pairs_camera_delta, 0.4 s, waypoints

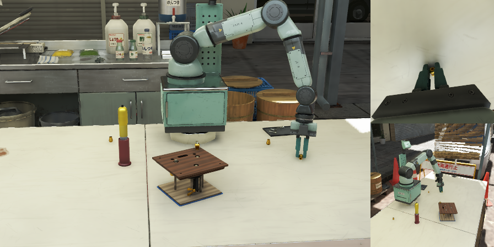R 439 116 1762, -7 99 11, 96 9 -25, 15. Camera 707, 1 -94 -33

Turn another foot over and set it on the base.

position x=-14 y=-23 z=-21 rotation rx=+4.7 ry=-5.9 rz=+1.2 grip=-15
